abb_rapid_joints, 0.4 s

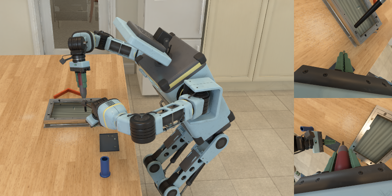R joints 137 44 -84 100 -67 88 36, 505 -160 257, 0 31 -95, 41 -87 -28, 34. L joints 124 26 -100 106 -83 45 13, 475 -41 90, 1 -59 -81, -89 -38 26, 2. Torso joints 332. Base. Camera 808 1388 1043, -35 -81 -48, -93 38 4
T_ROB_R: MoveAbsJ [137.5,44.1,-84.4,100.5,-66.6,88.3,35.6], vmax, fine, tool0;
T_ROB_R: g_MoveTo 34.5;
T_ROB_L: MoveAbsJ [123.7,26.5,-99.7,106.0,-83.4,45.3,13.1], vmax, fine, tool0;
T_ROB_L: g_MoveTo 1.8;
Set_torso [331.7];
Set_base [0.0,0.0,0.0];

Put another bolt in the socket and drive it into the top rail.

T_ROB_R: MoveAbsJ [135.9,43.5,-84.4,99.9,-67.4,86.0,35.6], vmax, fine, tool0;
T_ROB_R: g_MoveTo 24.5;
T_ROB_L: MoveAbsJ [112.0,25.7,-90.2,98.1,-77.2,37.5,-25.3], vmax, fine, tool0;
T_ROB_L: g_MoveTo 2.8;
